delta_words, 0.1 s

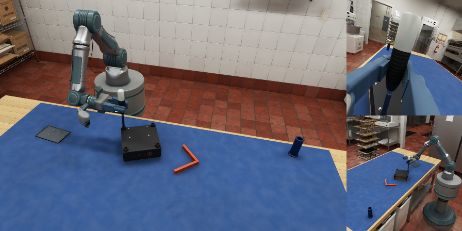R -210 675 960, 95 1 -30, -30 0 -95, 26. Base. Camera 884, 2 59 81, 100 -3 0

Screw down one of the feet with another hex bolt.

R right 2 near 1 tipaway 0 close 26 B500500500
